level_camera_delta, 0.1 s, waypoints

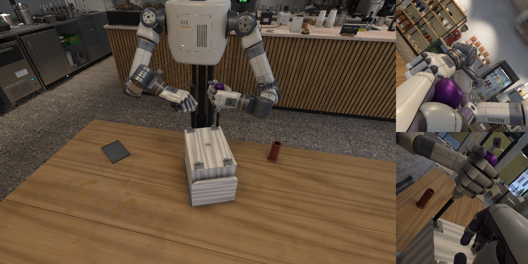R -42 441 679, 33 94 -8, 92 -34 -21, 3, tips 18 34 106, 19 61 108, 6 43 74, -10 40 66, -21 40 59. L 49 346 745, -53 -8 85, 84 9 53, 0, tips 36 -65 102, 20 -36 71, 5 -35 70, -9 -32 63, -21 -31 61. Base. Camera 712, 0 62 79, 100 0 0

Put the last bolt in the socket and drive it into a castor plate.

R499501499500500500499t500500500i500500500m500500499r500500500l500500500 L500504499501500501500t497496498i502493481m502490487r498490492l500491489 B500500500
